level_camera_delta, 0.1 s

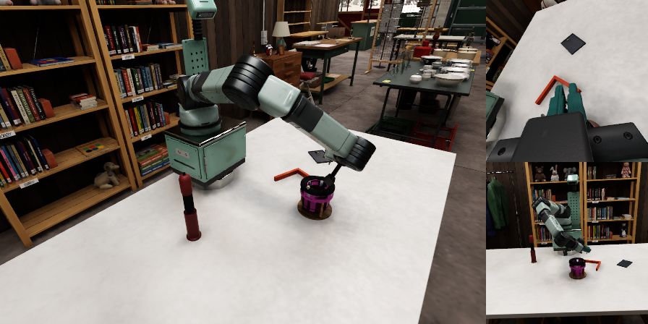R 296 439 795, 6 50 86, 93 28 -23, 8. Camera 628, -1 50 87, 100 3 0

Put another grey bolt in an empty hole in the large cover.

R485509451516502478492
